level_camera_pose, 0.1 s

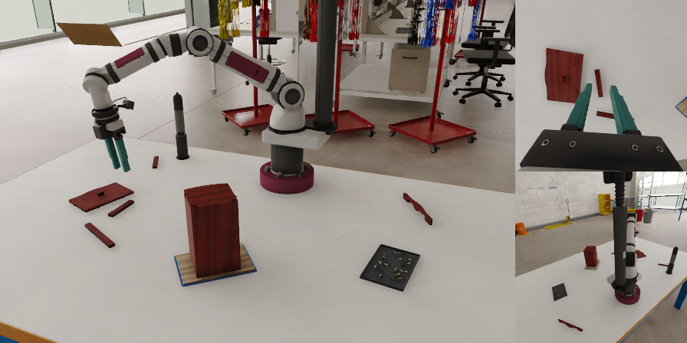R -392 521 1213, 11 99 6, 78 -5 -62, 34. Camera 649, -1 41 91, 100 2 0
R402630553511599506578495438034

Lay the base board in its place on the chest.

R392638559506600503576497436030
